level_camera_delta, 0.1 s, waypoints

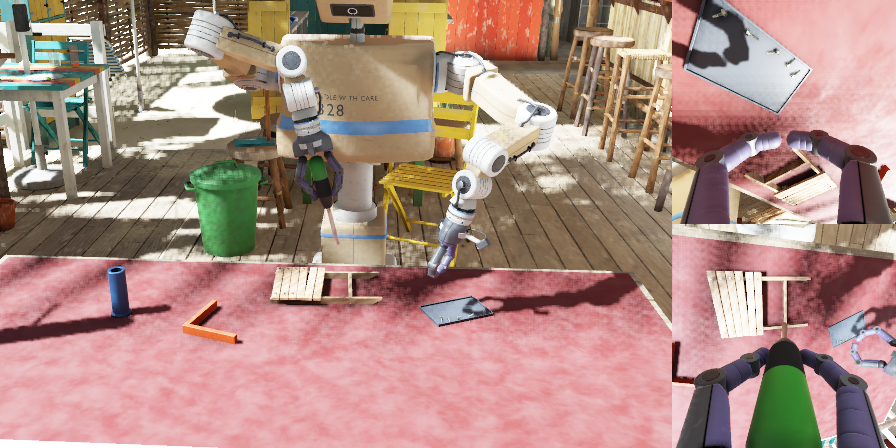R -25 561 1594, 23 97 -4, 97 -23 -6, 28, tips 0 -22 145, 0 23 146. L 235 734 1504, -29 96 1, -51 -15 -85, 5, tips 0 11 130, 0 -10 130. Base. Camera 828, 0 37 93, 100 0 0

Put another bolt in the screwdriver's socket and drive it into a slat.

R500500499500500500486t500526488i500461480 L513506490493528492501t500500500i500499500 B500501500
